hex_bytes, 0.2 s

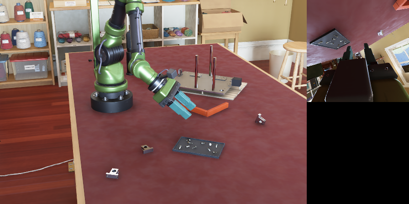R 111 527 1244, 74 66 -12, 39 -28 88, 38. Camera 617, 0 37 93, 100 1 0

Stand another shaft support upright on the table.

85D5C074AA027B68DD98E
